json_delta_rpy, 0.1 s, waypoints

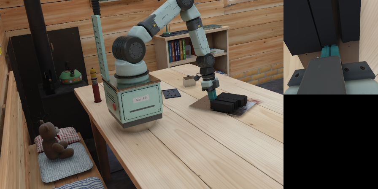R 431 -36 24, 7 -16 -98, -90 -44 0, 6. Camera -417 -1296 622, 32 89 -33, 92 -37 -11

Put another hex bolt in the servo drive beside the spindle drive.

{"arm": {"position": {"x": -0.5, "y": 0.5, "z": -0.7}, "rotation": {"roll": 0.0, "pitch": 0.1, "yaw": 0.1}, "grip": 0.00}}
